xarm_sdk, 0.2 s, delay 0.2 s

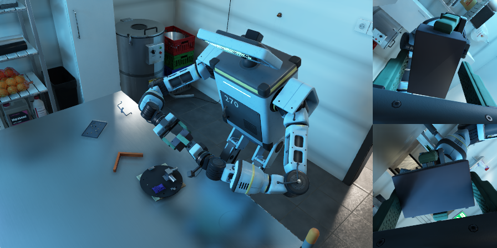R 468 -6 269, -14 96 -23, -86 0 50, 87. L 468 9 268, -1 -100 0, 50 0 86, 69. Base. Camera 1125 766 1113, -53 -60 -60, -77 63 5
right.set_servo_cartesian([467.8, -6.1, 269.5, 114.9, 56.2, -150.9])
right.set_gripper_position(669)
left.set_servo_cartesian([468.5, 8.6, 268.4, 90.0, 30.3, -0.3])
left.set_gripper_position(536)
base.move(0.0, 0.0, 0.0)

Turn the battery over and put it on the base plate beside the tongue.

right.set_servo_cartesian([468.6, -5.9, 270.3, 114.7, 56.3, -151.1])
right.set_gripper_position(592)
left.set_servo_cartesian([468.2, 43.8, 269.5, 90.0, 30.3, -0.3])
base.move(0.0, 0.1, 0.0)
